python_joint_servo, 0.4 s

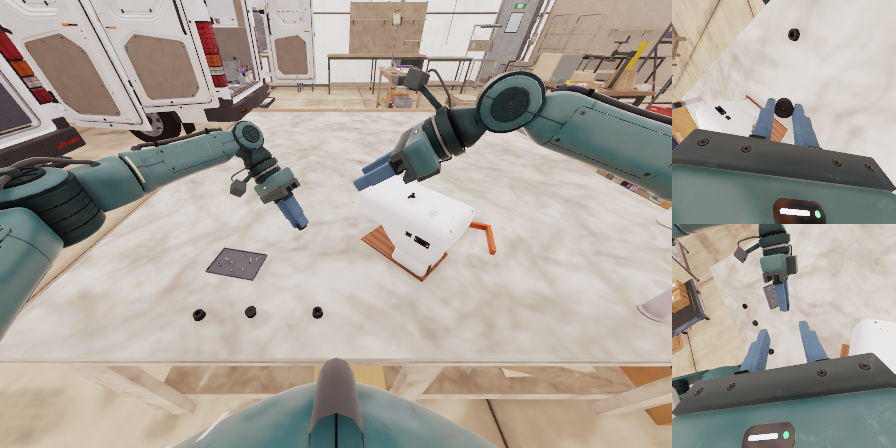R joints 96 50 -78 111 105 -53 -6, 474 -53 330, 28 72 -63, 93 -37 -1, 42. L joints 90 28 -92 64 125 -85 -3, 527 89 183, -29 -49 -82, 52 64 -56, 25. Torso joints 344. Base. Head 0 40. Camera 114 0 521, 77 0 -64, 0 -100 0
right.servo_j([1.670, 0.867, -1.358, 1.934, 1.835, -0.931, -0.112])
right.gripper.move(0.042)
left.servo_j([1.576, 0.481, -1.598, 1.125, 2.187, -1.487, -0.047])
left.gripper.move(0.025)
torso.move(0.344)
base.move(0.000, 0.000, 0.000)
head.move(0.001, 0.698)

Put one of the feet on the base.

right.servo_j([1.662, 0.863, -1.338, 1.929, 1.832, -0.947, -0.108])
left.servo_j([1.555, 0.487, -1.440, 1.042, 2.396, -1.580, 0.042])
left.gripper.move(0.000)
torso.move(0.340)
